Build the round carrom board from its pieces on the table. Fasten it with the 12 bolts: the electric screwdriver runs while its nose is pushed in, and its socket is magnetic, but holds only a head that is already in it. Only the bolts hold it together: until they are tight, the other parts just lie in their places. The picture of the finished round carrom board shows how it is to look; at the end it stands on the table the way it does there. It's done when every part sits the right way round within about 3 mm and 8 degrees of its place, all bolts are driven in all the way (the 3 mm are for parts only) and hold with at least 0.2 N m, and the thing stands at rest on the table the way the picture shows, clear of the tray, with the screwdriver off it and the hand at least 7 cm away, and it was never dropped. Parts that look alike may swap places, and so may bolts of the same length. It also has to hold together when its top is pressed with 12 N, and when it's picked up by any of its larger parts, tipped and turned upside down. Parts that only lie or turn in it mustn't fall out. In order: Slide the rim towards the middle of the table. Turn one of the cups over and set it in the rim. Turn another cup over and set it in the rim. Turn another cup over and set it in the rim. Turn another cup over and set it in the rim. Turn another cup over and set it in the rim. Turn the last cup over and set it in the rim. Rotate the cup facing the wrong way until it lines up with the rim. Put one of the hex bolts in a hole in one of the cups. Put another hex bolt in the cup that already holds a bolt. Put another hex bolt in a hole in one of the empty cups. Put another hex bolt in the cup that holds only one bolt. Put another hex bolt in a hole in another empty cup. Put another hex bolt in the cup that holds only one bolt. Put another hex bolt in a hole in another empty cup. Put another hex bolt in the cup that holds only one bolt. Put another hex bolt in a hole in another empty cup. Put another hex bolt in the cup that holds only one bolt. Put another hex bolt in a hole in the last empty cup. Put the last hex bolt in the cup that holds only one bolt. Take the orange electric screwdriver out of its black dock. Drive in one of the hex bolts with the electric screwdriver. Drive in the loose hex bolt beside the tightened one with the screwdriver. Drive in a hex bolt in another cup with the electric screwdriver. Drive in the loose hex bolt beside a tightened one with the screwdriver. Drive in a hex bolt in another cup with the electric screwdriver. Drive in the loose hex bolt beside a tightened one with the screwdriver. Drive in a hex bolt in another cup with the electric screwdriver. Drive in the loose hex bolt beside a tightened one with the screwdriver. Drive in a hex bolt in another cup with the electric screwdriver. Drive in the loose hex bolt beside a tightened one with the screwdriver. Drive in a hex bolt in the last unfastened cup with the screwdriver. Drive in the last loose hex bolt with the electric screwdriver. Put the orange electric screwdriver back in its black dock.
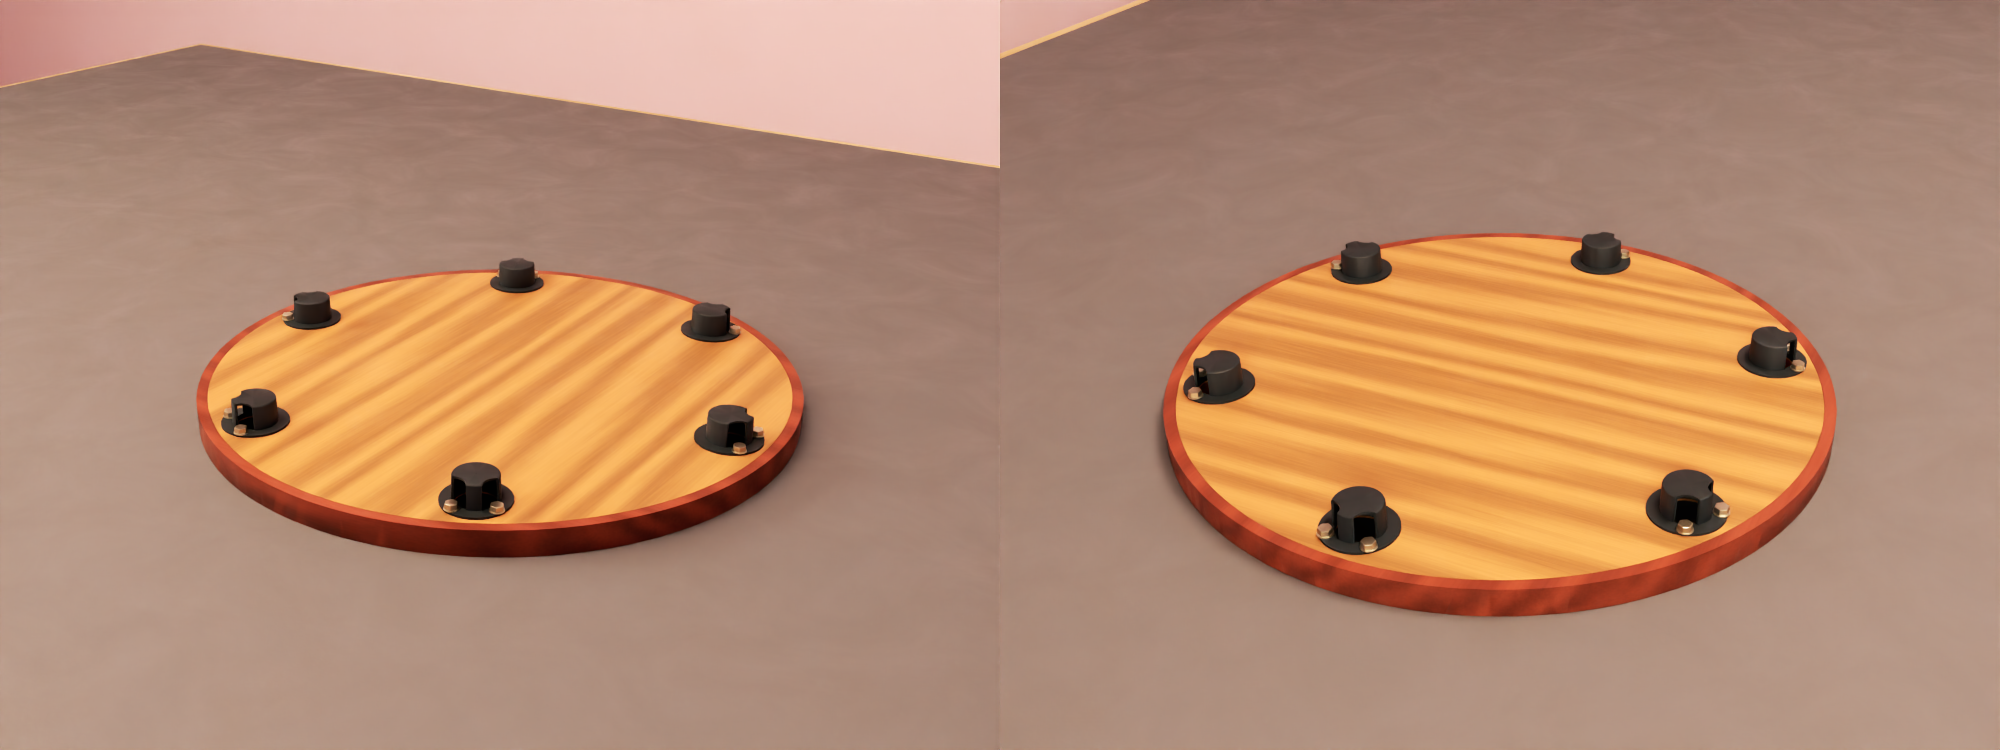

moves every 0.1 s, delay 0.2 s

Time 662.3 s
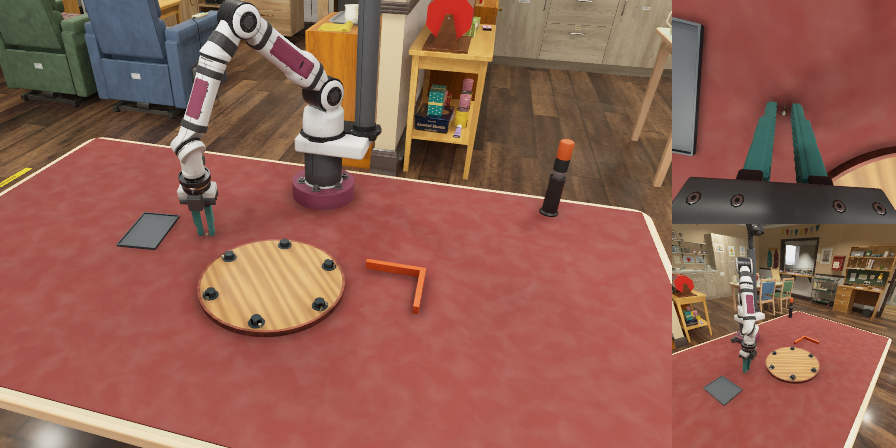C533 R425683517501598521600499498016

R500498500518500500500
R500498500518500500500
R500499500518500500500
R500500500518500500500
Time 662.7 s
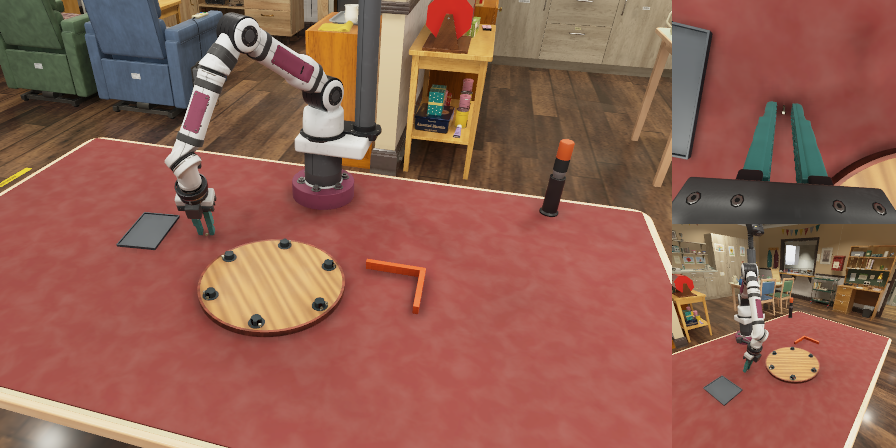C533 R425682517501592540600499498016

R500500500519500500500
R499500501519500500500
R500500501518500500500
R501500500518500500500
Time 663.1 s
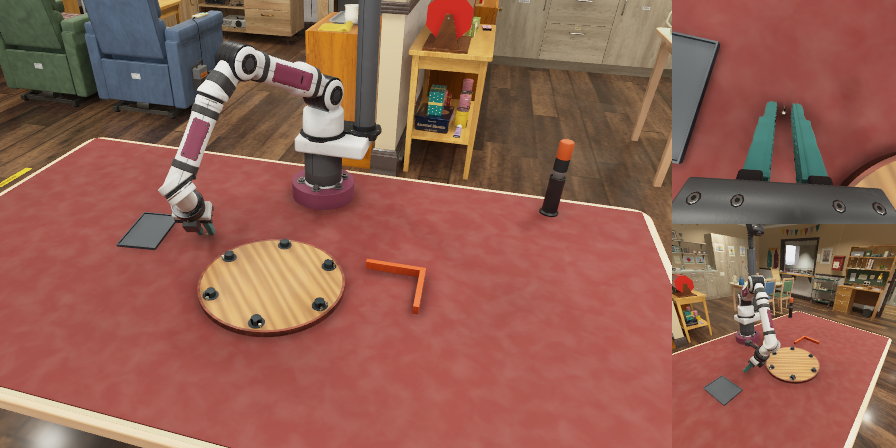C533 R425682517502576565600499497016

R501499500519500500500
R500500500519500500500
R500500501518500500500
R500500501518500500500
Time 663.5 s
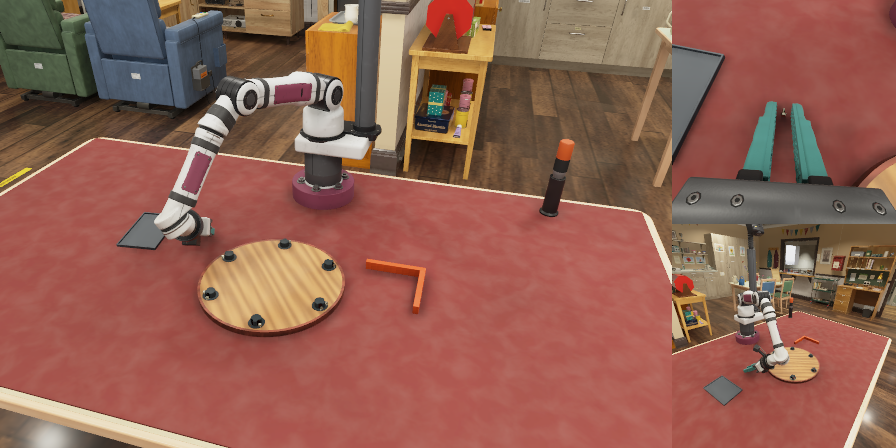C533 R425681517503556583600499497016

R500500500517500500500
R500501500514500500500
R501502500508500500500
hold
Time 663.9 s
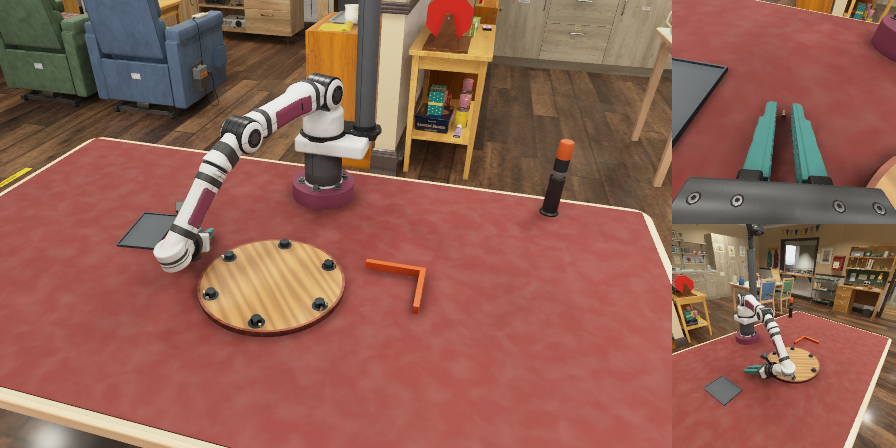C533 R425681517504535593600499496016

hold
hold
R500500501501500500500
hold
R500500500
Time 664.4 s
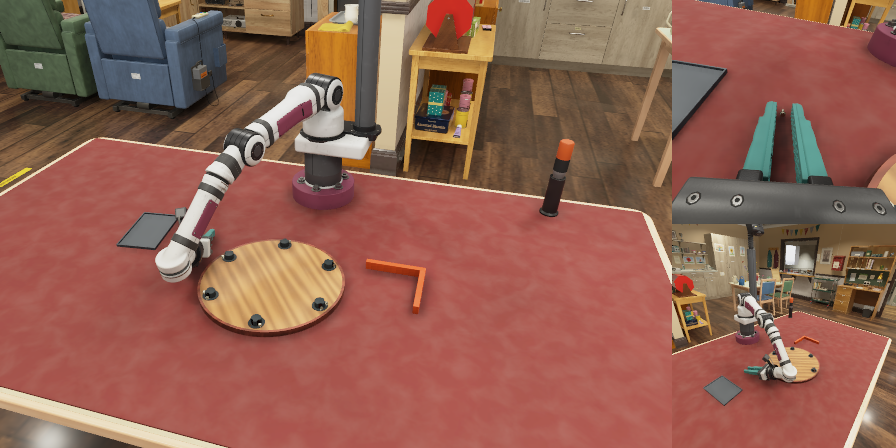C533 R425682517504533594600500496016

hold
hold
hold
hold
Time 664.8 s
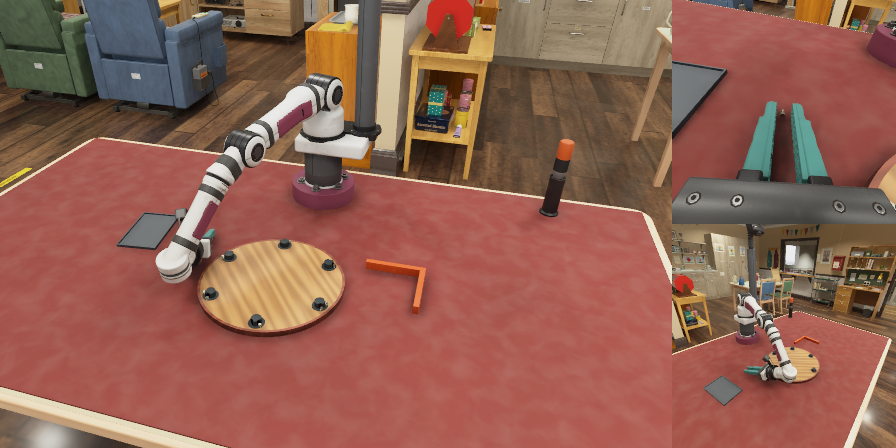C533 R425682517504532595600500496016

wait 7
R499500500
hold
R499501500
hold
R500501500
R500501500500500500484
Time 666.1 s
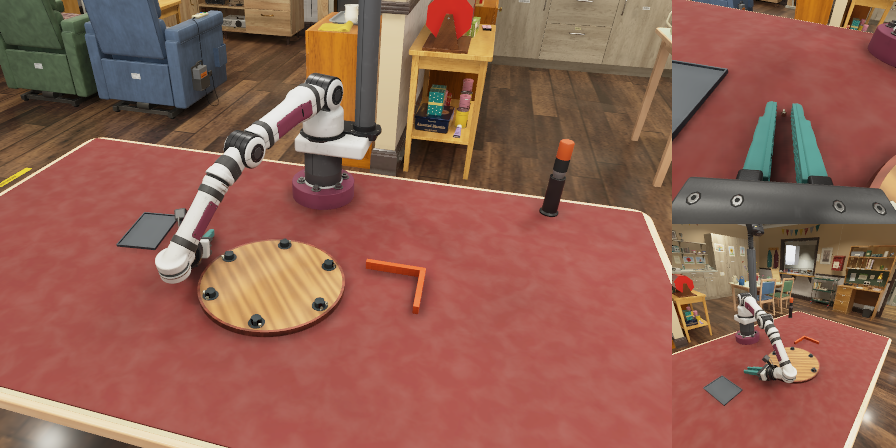C533 R425682517504532595600500496016

hold
hold
hold
hold
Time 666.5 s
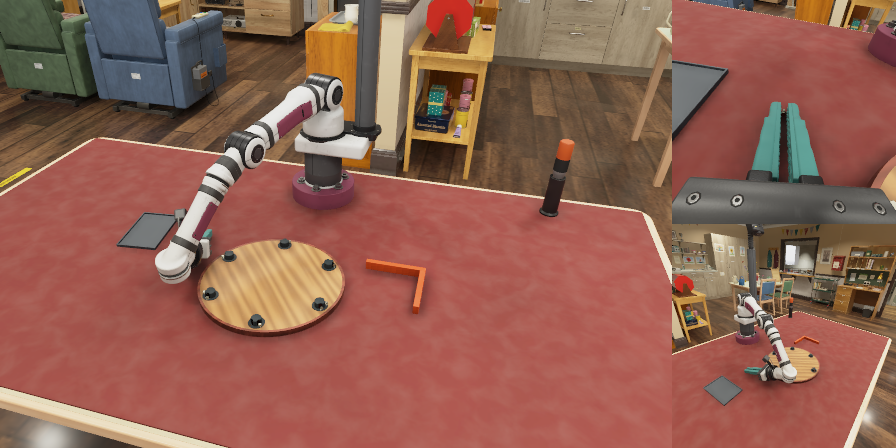C533 R425682517503532595600500496006

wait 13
R501499500
R501496500
R501487498499498499500
R502477495499497498500
R505470490498494495500
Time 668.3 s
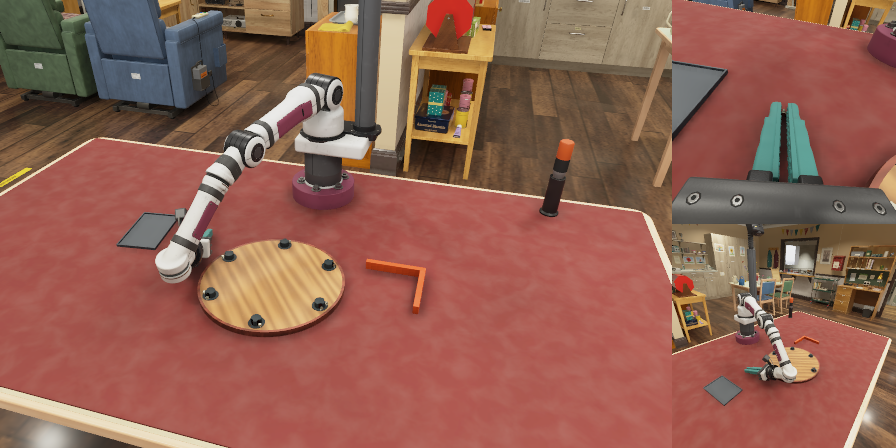C533 R425681517503532595600499497006

R508469486496490492500
R510476482495488490500
R511486480495486490500
R510494478495486489500
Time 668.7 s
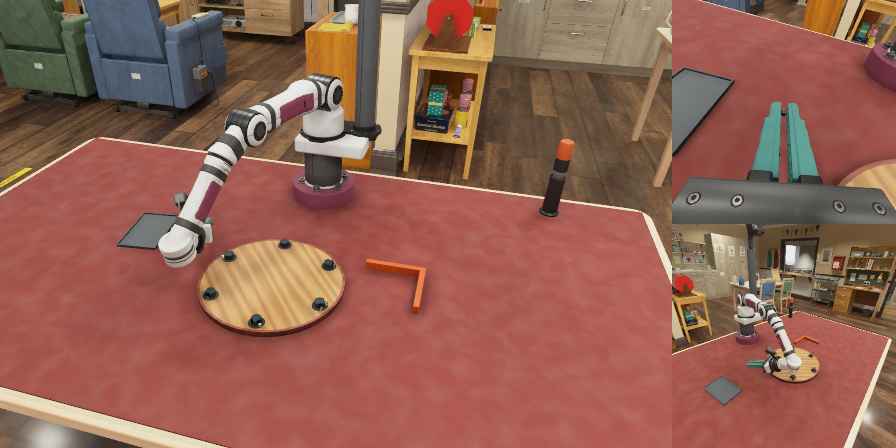C533 R427669512495537593599491509006

R509498478494485489500
R510500478494485489500
R511501478494485489500
R511501478494486489500
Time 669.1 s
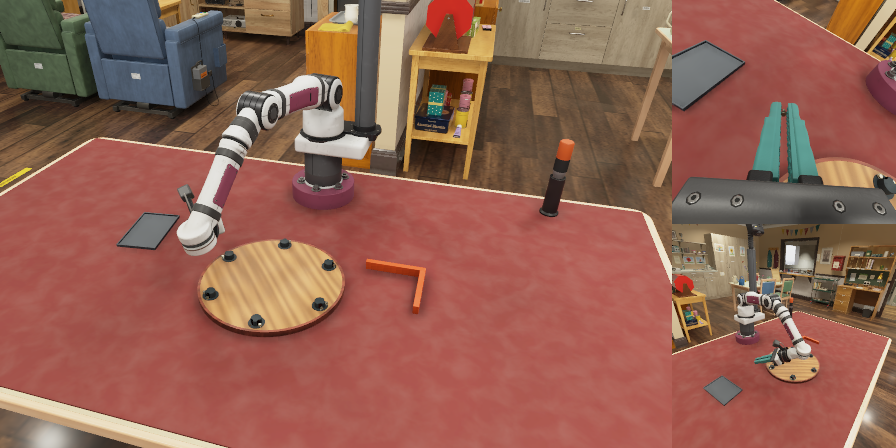C533 R431667504484545588594479527006

R511501477494486489500
R511501477494485489500
R511500478494485488500
R510500478494485488500
